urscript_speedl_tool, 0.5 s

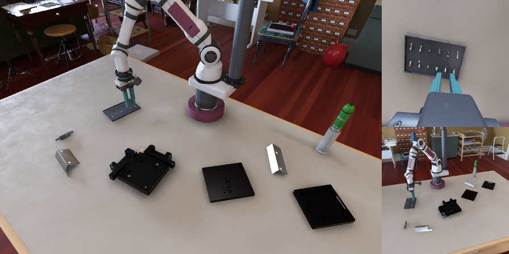R -270 618 811, 0 100 -1, 68 0 73, 18. Camera 652, 1 68 73, 100 -1 0

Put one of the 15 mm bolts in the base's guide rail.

speedl(in_tool([0.002, -0.001, 0.028, 0.01, 0.01, -0.04]), a=5)
rq_move(215)
